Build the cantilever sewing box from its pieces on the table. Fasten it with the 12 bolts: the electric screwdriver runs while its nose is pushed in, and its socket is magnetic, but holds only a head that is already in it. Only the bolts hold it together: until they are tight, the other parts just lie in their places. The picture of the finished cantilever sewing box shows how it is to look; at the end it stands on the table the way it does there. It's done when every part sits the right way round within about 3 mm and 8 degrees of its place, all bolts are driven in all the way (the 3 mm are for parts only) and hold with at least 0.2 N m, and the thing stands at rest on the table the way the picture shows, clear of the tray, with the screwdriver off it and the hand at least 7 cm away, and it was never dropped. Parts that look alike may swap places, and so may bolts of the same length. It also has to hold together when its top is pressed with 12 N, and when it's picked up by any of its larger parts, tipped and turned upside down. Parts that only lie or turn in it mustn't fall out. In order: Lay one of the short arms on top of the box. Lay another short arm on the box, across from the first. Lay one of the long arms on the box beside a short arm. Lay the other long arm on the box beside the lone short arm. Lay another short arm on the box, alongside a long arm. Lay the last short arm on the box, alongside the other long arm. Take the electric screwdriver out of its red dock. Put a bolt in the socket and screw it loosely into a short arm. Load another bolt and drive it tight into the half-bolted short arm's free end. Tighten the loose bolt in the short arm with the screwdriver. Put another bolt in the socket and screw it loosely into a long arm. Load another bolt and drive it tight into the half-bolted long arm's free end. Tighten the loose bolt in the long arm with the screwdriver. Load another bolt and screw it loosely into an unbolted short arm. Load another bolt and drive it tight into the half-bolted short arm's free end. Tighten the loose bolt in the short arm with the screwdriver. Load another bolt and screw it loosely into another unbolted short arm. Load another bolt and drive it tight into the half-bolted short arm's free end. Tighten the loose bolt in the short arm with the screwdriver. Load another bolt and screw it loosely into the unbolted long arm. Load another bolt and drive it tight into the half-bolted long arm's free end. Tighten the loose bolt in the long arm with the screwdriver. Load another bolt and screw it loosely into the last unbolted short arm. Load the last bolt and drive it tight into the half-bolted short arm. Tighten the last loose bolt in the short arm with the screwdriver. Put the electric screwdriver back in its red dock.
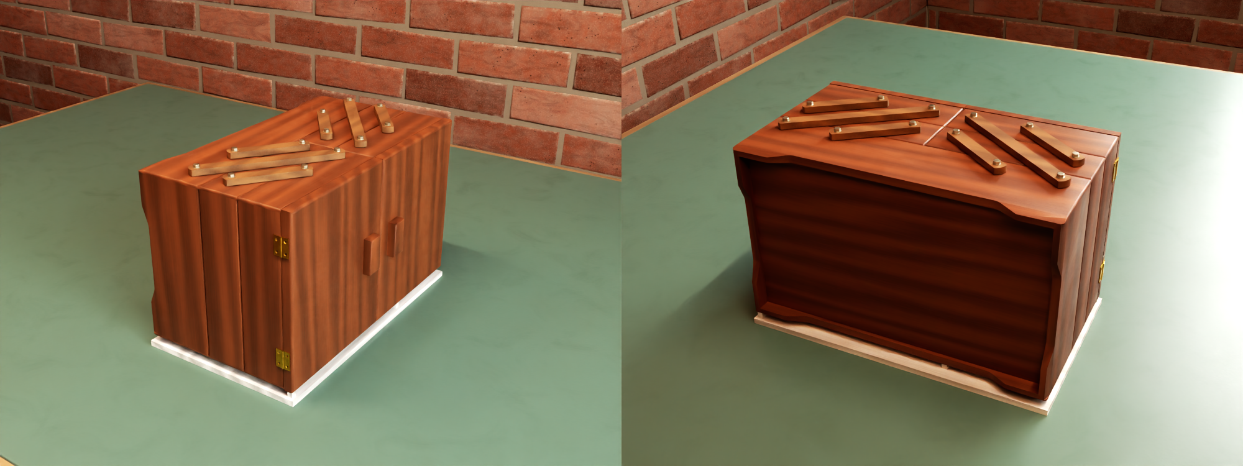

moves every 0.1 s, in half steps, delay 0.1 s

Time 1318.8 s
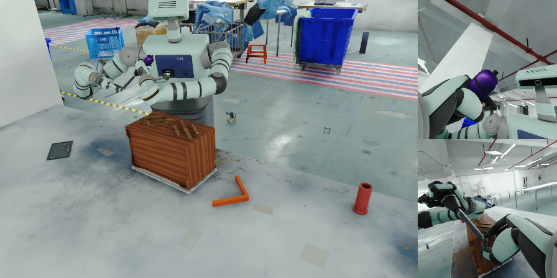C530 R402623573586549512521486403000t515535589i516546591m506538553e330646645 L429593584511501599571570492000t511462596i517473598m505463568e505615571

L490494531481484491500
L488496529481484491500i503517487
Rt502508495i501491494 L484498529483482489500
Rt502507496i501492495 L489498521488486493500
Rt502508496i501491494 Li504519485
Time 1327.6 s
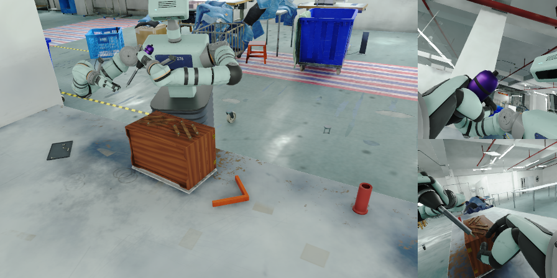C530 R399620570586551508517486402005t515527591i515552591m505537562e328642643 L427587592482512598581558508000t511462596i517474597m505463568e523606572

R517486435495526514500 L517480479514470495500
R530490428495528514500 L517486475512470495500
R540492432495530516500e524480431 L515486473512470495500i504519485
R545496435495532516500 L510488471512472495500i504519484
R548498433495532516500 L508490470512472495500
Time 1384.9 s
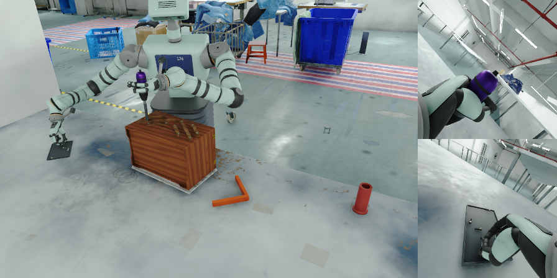C530 R318689576533594491469502405000t516534589i516545591m506538552e332653673 L422598521401495484484497599000t511462597i517473598m505463569e521637578

hold
hold
hold
hold
Li503517487
hold
hold
Li504519485
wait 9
Rt501510494
hold
hold
hold
hold
hold
Li504518486
hold
hold
Li504519484
hold
Li504519485
hold
hold
Li504519484
hold
hold
Li504518485
Li504517486
hold
hold
hold
hold
Ri502490493 Li503517487
hold
hold
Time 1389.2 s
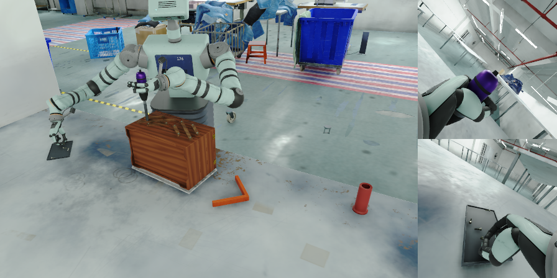C530 R318689576533594491469502405000t516534589i516545591m506538552e332653673 L422598521401495484484497599000t511462596i517473598m505463569e521637578

Li504519485
hold
hold
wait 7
R506492502500500498500
R510490501500500496500
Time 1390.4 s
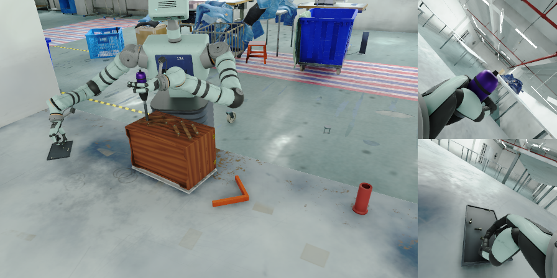C530 R318689576534594491469502405000t516534589i517545591m506538552e332653673 L422598521401495484484497599000t511462597i517473598m505463569e521637578

R514486499500498494500
R520482497500496492500
R526480497499496490500
R528480496499496488500
R526480497499496488500 Li504518486
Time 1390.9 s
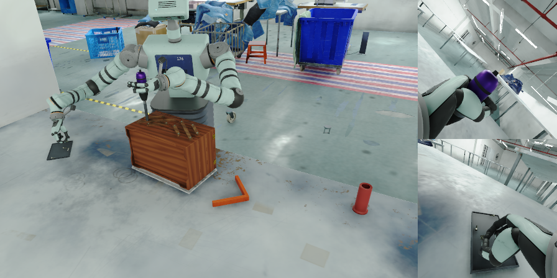C530 R324685575542591492472504404000t516534589i517545591m506538552e331652672 L422598521401495484484497599000t511462597i517473597m505463569e521637578

R526480497499496488500
R526480497499496488500
R526478497499496490500 Li504519484
R528478496497496490500
R528480498497496488500 Li504519485
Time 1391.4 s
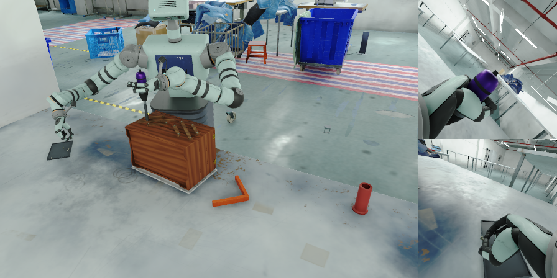C530 R331680574551586493476506403000t516534589i517545591m506538552e330651671 L422598521401495484484497599000t511462597i517473597m505463569e521637578

R528480498499496488500
R526480497499496488500e501504488
R526482497499496488500 Li504519484
R526482499499496490500
R528480498499496490500
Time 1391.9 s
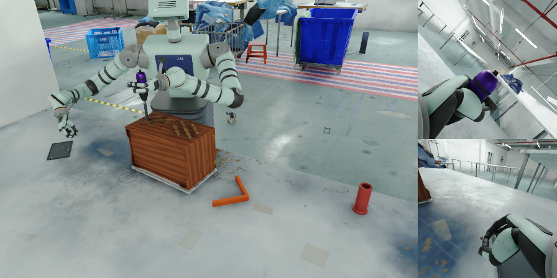C530 R339676572560580495480508402000t516534589i517545591m506538552e330651670 L422598521401495484484497599000t511462597i517473597m505463569e521637578

R528480496499496488500 Li504518485
R526480497499496488500 Li504517486
R526480497499498490500
R526480497499498490500
R526480499499496488500t502510495
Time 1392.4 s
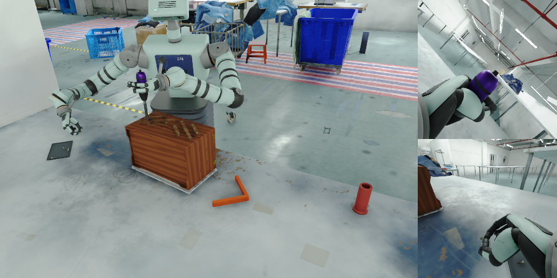C530 R346671571568573496484510402000t516534589i517545591m506538552e330650668 L422598521401495484484497599000t511462597i517474597m505463569e521637578

R526480499499496488500
R526480497497496490500 Li503517487
R526482495497496490500
R528482496499496488500
R528482498499496488500e505508486 Li504519485
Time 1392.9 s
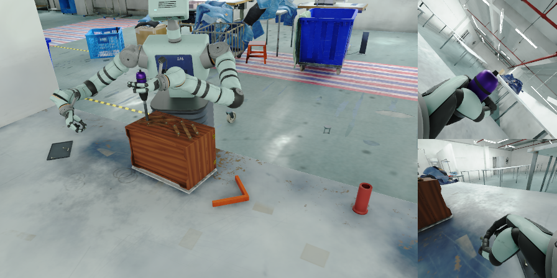C530 R353667570576565499489511401000t516534590i517545591m506538552e330651666 L422598521401495484484497599000t511462596i517473598m505463569e521637578

R526480497499496490500
R526478497499496490500
R526480499499496490500
R526480499499496488500
R528480498499496488500
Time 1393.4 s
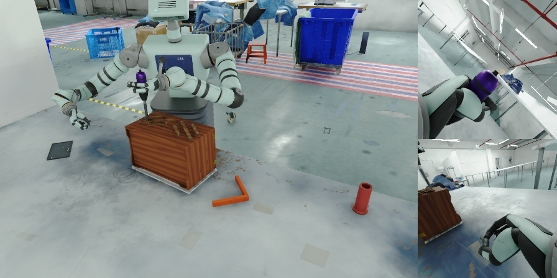C530 R360662569582557502494511401000t516534590i517545591m506538552e331652663 L422598521401495484484497599000t511462597i517473598m505463568e521637578

R528480496499498490500
R528480496499498490500
R528480498497496488500
R528480496497496488500
R528480496499496488500
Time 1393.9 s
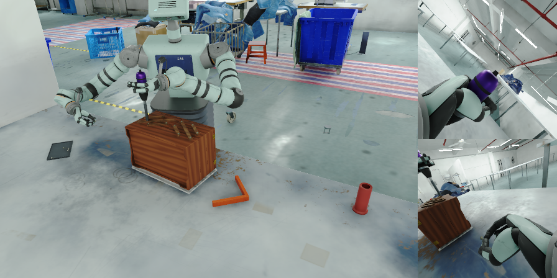C530 R368657567588548504498511401000t516534590i517545591m506538552e332653661 L422598521401495484484497599000t511462597i517473598m505463569e521637578

R528480498499496490500e509510483
R528480498499496490500
R528480496499496488500
R526482497499496488500 L499490510502502502500
R528482496499496490500 L493484520502506506500
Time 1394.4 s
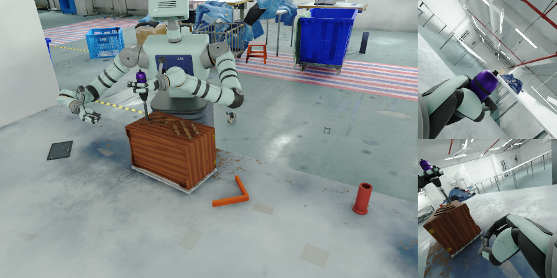C530 R375652566592538507503510401000t516534590i517545591m506538552e333655657 L422598522401494485485496599000t511462597i517473597m505463569e521637578

R530480496499496488500 L486474535503510514500i504518486
R530480494499496488500 L481468547505514520500
R528480494499496488500 L477466555507516522500e465532512
R528480496499496488500 L475466557509518524500i504519484
R530480496497498488500 L473470558507518524500
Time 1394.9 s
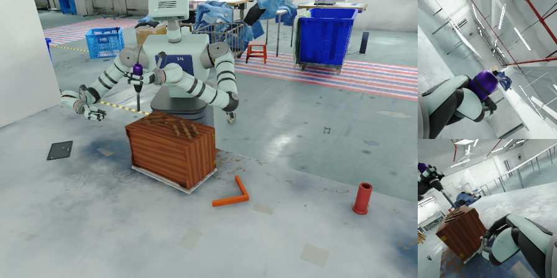C530 R383647564595528511509510401000t516534590i517545591m506538552e336657653 L416590535403477497499489599000t511462596i517473598m505463568e513643580

R530480496497498488500 L471474556507518524500i504519485e455534520
R532480498499496488500 L471480554507518524500
R532480498499496488500 L471490552507516524500
R532480498499496488500 L472502546507516522500i504519484
R532478498499496488500 L474512535505514520500
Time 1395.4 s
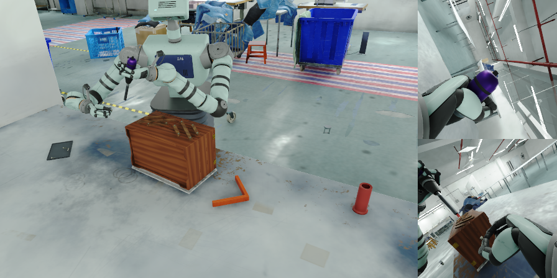C530 R391642563598516514513507401000t516534590i517545591m506538552e339660649 L408587549411456509518483597000t511462597i517473598m505463568e501653588

R532480496499496488500 L481520521503510514500
R530482496499496488500 L489524513502506508500i504518485
R524484497500496492500 L494518506i504517486
R516488499500498494500e515508487 L496508504
L498502502
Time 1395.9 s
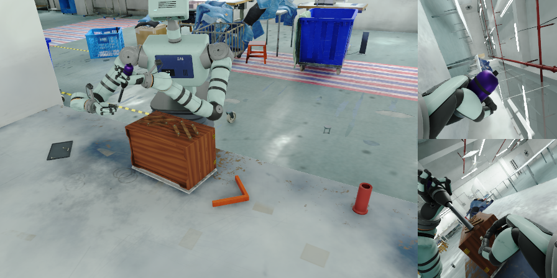C530 R397638562598507517517506402000t516534590i517545591m506538552e343662646 L404592552415449513525483595000t511462597i517474597m505463568e498658593

R504496502
hold
Li503517487
hold
hold
Li504519485
Li504519484
hold
hold
Li504518485
Li504517486
hold
hold
Lt514485493
Li503517487
hold
hold
Li504519485
Li504519484
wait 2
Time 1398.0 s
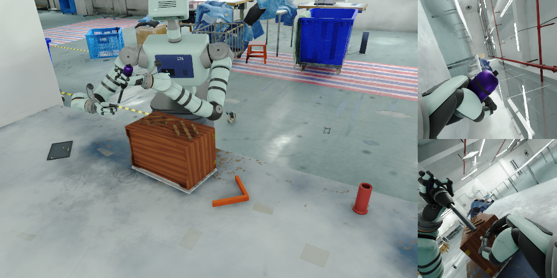C530 R398638562598507517517506402000t516534590i517545591m506538552e343662646 L404593551415449513524483595000t511462596i517473598m505463568e498658593

Li504518486
hold
hold
Li504519484
Lt514486494
hold
Li504517486
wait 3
Lt514485494i503517487
hold
hold
Li504519485
Li504519484
hold
L504498504
L504500504i504518485
L502502504i504517486
L502504504
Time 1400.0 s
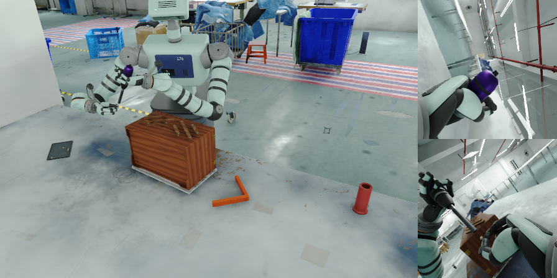C530 R398638562598507517517506402000t516534590i517545591m506538552e343662646 L404593552415449513524483595000t511462597i517474597m505463568e498659594

L502506506
L502504504
L500500504
Li503517487
L502496502
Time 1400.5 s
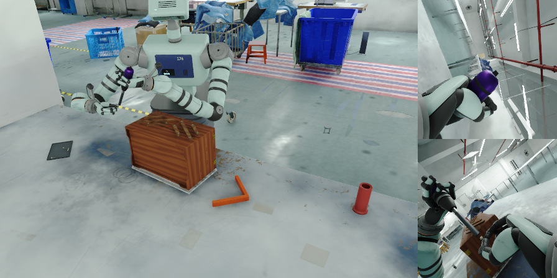C530 R398638562598507517517506402000t516534590i517545591m506538552e343662646 L404595552415449513524483595000t511463597i517474597m505463568e498660595

hold
Li504519485
Li504519484
hold
hold
Li504518485
Rt502510494 Li504517486
hold
hold
hold
Li503517487
hold
hold
Li504519485
Li504519484
hold
hold
Li504518485
Li504517486
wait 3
Li503517487
hold
hold
Li504519485
Li504519484
hold
L500496504
L496496506i504518485
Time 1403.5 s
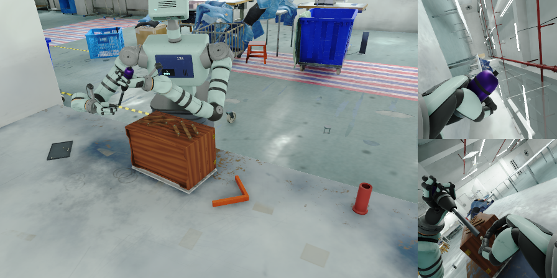C530 R398638562598507517517506402000t516534590i517545591m506538552e343662646 L404595552415449513524483595000t511462597i517474597m505463568e498660595

L494498504i504517486
L496500504
L498500504t514485493
L500500502
L502500502i503517487
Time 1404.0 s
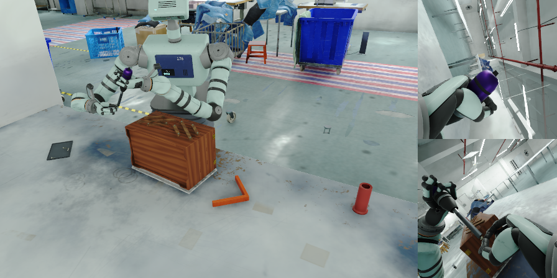C530 R398638562598507517517506402000t516534590i517545591m506538552e343662646 L402596552415449513524483595000t511462596i517474597m505463568e497661596

hold
L500496504
Rt503510494 L498496508i504519485
L499494512i504519484
L499492512
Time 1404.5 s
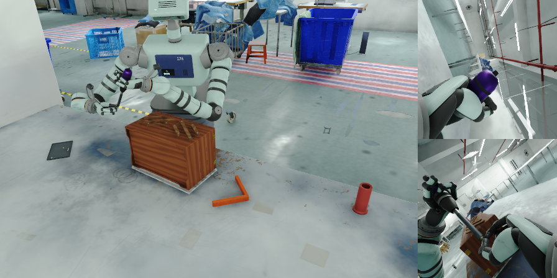C530 R398638562598507517517506402000t516534590i517545591m506538552e343662646 L402597553415449513524483595000t511462596i517473598m505463568e496661596

L498492508
Rt502510494 L500494506i504518486
hold
hold
Li504519484
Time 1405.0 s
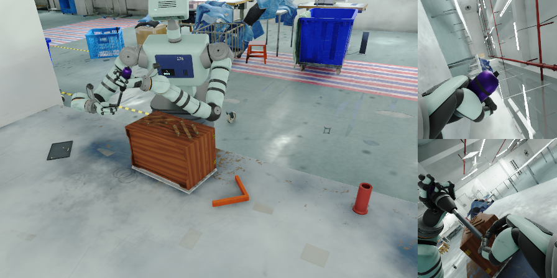C530 R398638562598507517517506402000t516534590i517545591m506538552e343662646 L401596554415450513524484596000t511462596i517474597m505463568e496661596

Lt514486494
hold
Li504517486
hold
Lt514485494
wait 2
Li503516487
hold
L496496508498498498500
L487494521487496491500
R502494502 L478492531481494483500
L476494533477494481500
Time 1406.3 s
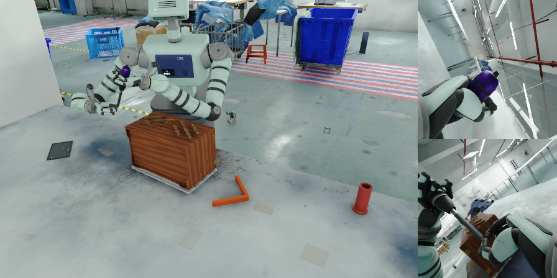C530 R397638562598507517517506402000t516534590i517545591m506538552e343662646 L398596558411458515520491597000t511463596i517474597m505463568e495660595

L480494529481494485500
L491496517492496492500
L500496508498500498500
Lt514485493
L502496502
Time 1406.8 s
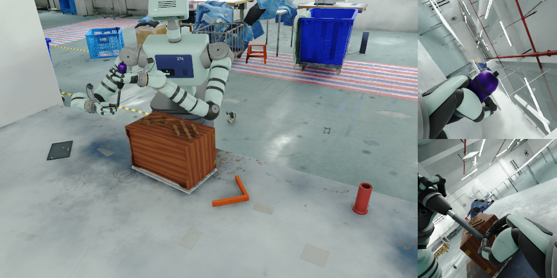C530 R398638562598507517517506402000t516534590i517544591m506538552e343662646 L395596561407466516518499598000t511463596i517474597m505463568e494658594

L502496504498508502500
L503496514492530502500
L507498520486550503500t514485494
L513498519484558503500
L515498515484558503500
